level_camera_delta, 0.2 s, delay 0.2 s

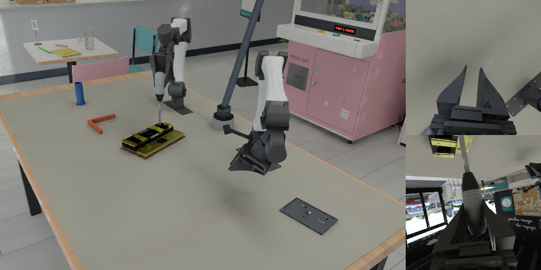R -156 487 1386, -12 49 -87, 99 1 -14, 37. L 116 631 1023, -45 88 16, 26 -4 96, 27. Camera 723, 1 45 89, 100 -3 0

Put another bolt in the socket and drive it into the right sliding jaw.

R498513502501501500490 L553518456500474484499
